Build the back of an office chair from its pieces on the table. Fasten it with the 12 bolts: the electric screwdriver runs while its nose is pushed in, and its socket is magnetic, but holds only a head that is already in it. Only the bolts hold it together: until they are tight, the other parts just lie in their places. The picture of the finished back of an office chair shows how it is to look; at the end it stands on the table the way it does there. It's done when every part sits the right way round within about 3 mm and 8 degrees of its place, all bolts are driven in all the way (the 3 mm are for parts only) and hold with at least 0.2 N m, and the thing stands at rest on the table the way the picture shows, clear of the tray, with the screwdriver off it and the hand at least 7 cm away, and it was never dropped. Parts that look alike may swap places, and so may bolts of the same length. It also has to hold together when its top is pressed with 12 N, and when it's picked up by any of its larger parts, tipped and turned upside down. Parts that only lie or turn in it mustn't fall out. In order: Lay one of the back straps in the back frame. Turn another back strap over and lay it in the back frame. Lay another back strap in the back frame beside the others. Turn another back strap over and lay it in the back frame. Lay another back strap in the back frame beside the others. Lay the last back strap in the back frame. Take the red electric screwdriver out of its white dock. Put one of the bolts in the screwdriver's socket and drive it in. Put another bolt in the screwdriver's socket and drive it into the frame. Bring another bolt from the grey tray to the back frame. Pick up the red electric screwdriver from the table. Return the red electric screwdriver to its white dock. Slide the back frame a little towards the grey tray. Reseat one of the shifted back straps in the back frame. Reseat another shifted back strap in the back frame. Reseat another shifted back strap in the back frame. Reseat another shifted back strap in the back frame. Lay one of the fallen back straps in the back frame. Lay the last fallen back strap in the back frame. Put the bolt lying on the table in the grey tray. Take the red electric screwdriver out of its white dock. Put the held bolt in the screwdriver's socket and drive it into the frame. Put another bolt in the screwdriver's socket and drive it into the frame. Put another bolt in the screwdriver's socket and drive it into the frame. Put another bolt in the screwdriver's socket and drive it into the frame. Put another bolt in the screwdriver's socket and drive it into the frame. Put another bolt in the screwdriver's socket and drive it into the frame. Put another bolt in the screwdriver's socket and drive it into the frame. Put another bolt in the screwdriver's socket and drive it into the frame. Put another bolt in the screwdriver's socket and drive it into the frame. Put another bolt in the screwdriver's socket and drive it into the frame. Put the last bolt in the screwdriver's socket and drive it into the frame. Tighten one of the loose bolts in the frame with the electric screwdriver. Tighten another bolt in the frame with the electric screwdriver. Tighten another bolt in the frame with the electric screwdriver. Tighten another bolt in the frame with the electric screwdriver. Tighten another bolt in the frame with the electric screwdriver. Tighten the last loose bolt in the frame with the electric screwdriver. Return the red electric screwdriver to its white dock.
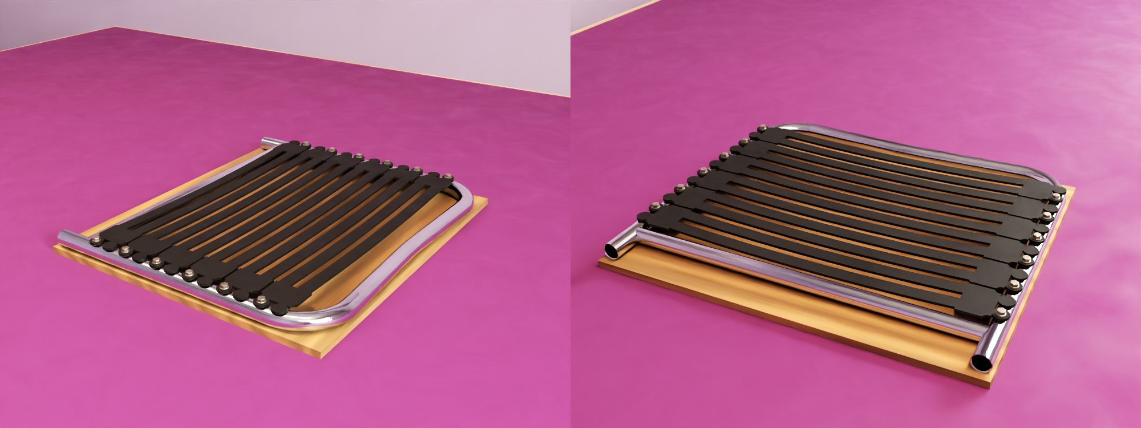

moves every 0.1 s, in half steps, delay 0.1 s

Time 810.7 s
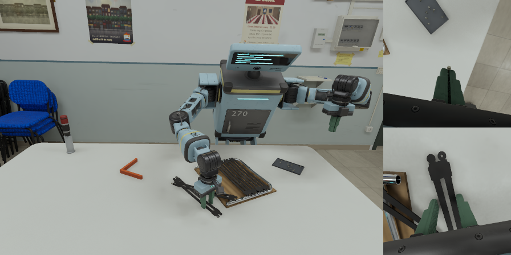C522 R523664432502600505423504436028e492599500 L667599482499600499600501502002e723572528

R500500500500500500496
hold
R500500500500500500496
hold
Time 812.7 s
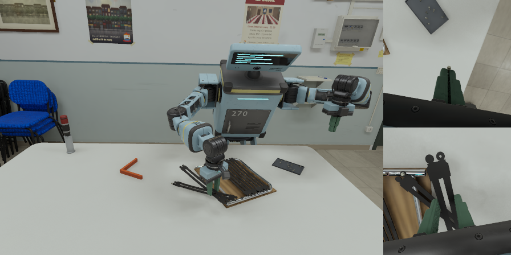C522 R531650435503600505420506440026e490594499 L667599482499600499600501502002e723572528

R574496526502514496500
R576500528502516496500
R574500526502516496500
R570500524502514496500
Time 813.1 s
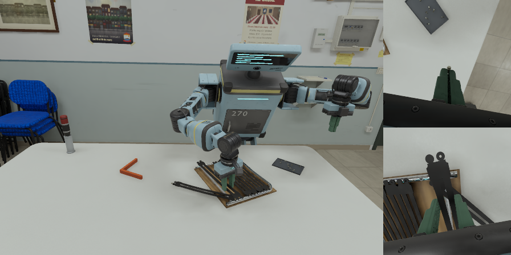C522 R547649440507600505413509451026e494595498 L667599482499600499600501502002e723572528

R562498521502512496500
R549500514500508498500
R533502507500506498500
R516502505
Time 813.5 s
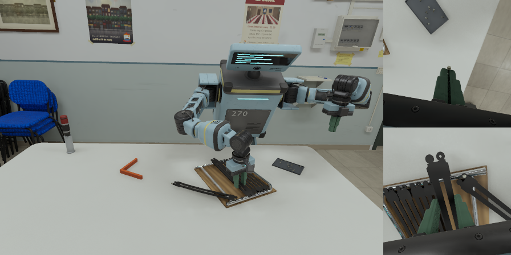C522 R559649445509599505410510457026e499597496 L667599482499600499600501502002e723572528

hold
hold
hold
hold
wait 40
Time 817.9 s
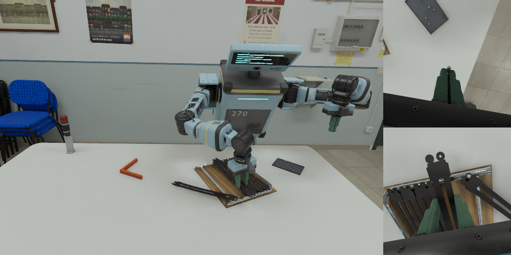C522 R561649445510599505410511458026e500597496 L667599482499600499600501502002e723572528

hold
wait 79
R498504502e494494500
R494508506
R491512515
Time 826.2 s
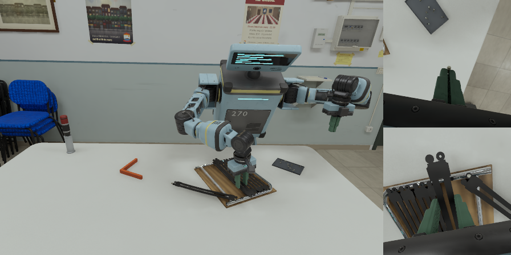C522 R560649445510599505410511458026e499597496 L667599482499600499600501502002e723573528

R488518521
R486524527500500498500
R482528531
R482530530
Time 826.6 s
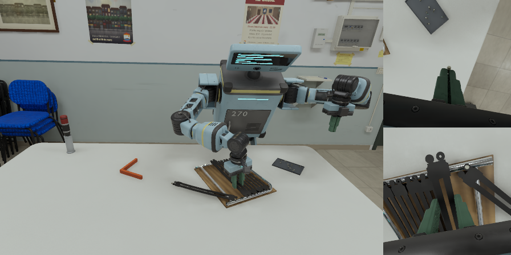C522 R558654450511599505410512458026e495598498 L667599482499600499600501502002e723573528

R486526523502500498500
R491522515
R495518508
R496512504
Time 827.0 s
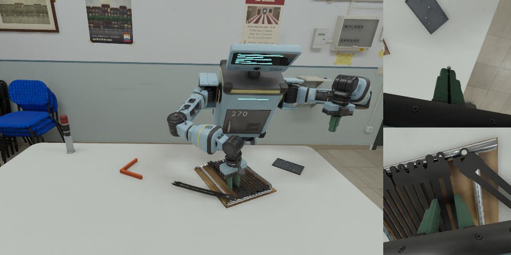C522 R555659455512599505410513458026e490602502 L667599482499600499600501502002e723573528

R498508502
hold
hold
hold
